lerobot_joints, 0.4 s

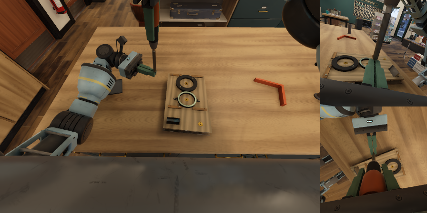R joints 141 1 -83 61 -76 104 -12, 550 25 299, 0 2 -100, 97 -26 -1, 37. L joints 78 9 -21 65 109 -98 106, 553 34 144, -37 -93 -9, -93 37 1, 2. Torso joints 337. Base. Camera 205 1 461, 51 1 -86, 1 -100 0
{"right_j1.pos": 140.6, "right_j2.pos": 1.2, "right_j3.pos": -83.0, "right_j4.pos": 61.3, "right_j5.pos": -76.0, "right_j6.pos": 104.3, "right_j7.pos": -12.0, "right_grip.pos": 33, "left_j1.pos": 78.4, "left_j2.pos": 9.0, "left_j3.pos": -20.8, "left_j4.pos": 64.6, "left_j5.pos": 108.9, "left_j6.pos": -97.9, "left_j7.pos": 106.5, "left_grip.pos": 2, "t1.pos": 336.9, "forward.pos": 0.0, "left.pos": 0.0, "turn_left.pos": 0.0}

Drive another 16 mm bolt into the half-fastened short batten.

{"right_j1.pos": 140.3, "right_j2.pos": 1.5, "right_j3.pos": -83.2, "right_j4.pos": 62.0, "right_j5.pos": -76.3, "right_j6.pos": 103.7, "right_j7.pos": -11.6, "right_grip.pos": 0, "left_j1.pos": 78.0, "left_j2.pos": 8.9, "left_j3.pos": -20.7, "left_j4.pos": 64.2, "left_j5.pos": 109.1, "left_j6.pos": -97.9, "left_j7.pos": 105.5, "left_grip.pos": 0, "t1.pos": 336.9, "forward.pos": 0.0, "left.pos": -0.1, "turn_left.pos": 0.0}
